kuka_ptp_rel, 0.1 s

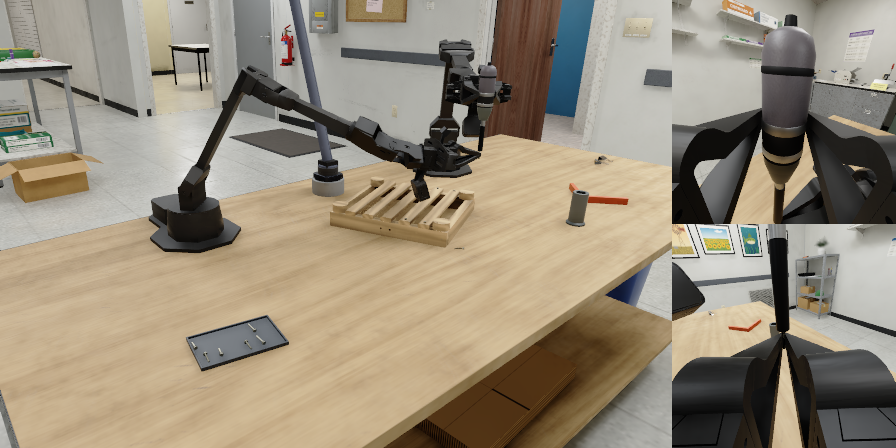R joints 44 30 84 135 24 40, 502 36 210, 49 87 -11, 87 -49 -1, 2. L joints 44 13 90 3 -16 -3, 510 41 348, 73 -68 5, -68 -73 0, 35. Camera 1199 -961 512, -71 59 -37, 64 77 0

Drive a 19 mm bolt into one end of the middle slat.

R: PTP_REL {A1 0.03, A2 -0.06, A3 0.02, A4 0.01, A5 0.05, A6 -0.01}
R: GRIP(16.7)
L: PTP_REL {A1 0.01, A2 0.13, A3 -0.02, A4 0.01, A5 -0.03, A6 -0.02}
L: GRIP(25.0)
